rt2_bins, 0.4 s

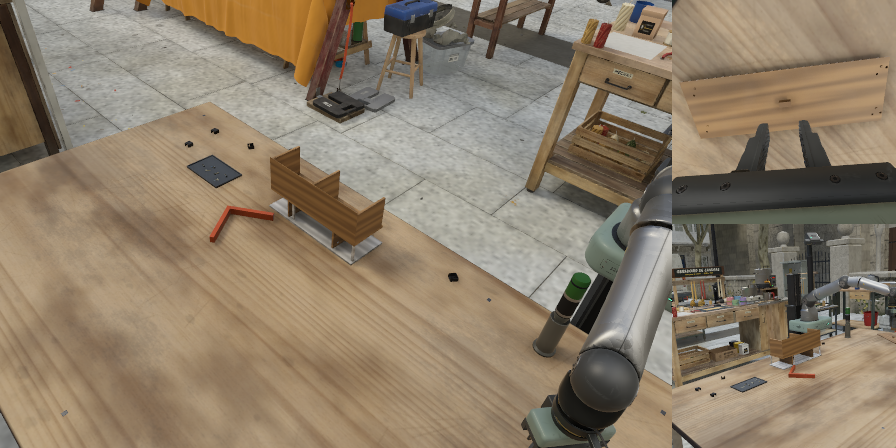R 740 69 860, -1 0 -100, 79 -61 0, 32. Base. Camera 1252 50 1620, -57 -51 -65, -70 71 6

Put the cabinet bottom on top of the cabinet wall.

0 131 131 126 128 126 131 180 128 128 128
